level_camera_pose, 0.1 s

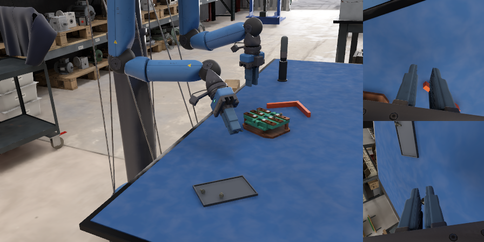R 135 468 1020, 27 62 -74, -22 78 58, 10. L 264 462 1455, 0 100 0, 82 1 57, 22. Base. Camera 559, -2 39 92, 100 6 0
R534617505527562426478578558010 L566616614500600500582501557022 B500500500

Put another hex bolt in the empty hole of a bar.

R537617513537556426454580538000
